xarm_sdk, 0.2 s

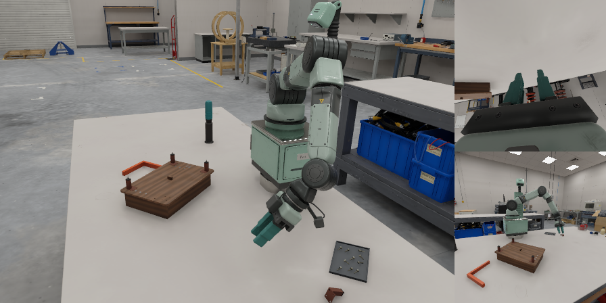R 318 424 109, 62 -18 -77, 27 96 0, 30. Camera 673 1123 659, -33 -87 -37, -94 35 1
arm.set_servo_cartesian([317.7, 424.2, 108.8, -179.7, 40.0, 164.3])
arm.set_gripper_position(269)

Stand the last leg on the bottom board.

arm.set_servo_cartesian([283.4, 460.6, 102.5, -180.0, 39.5, 167.8])
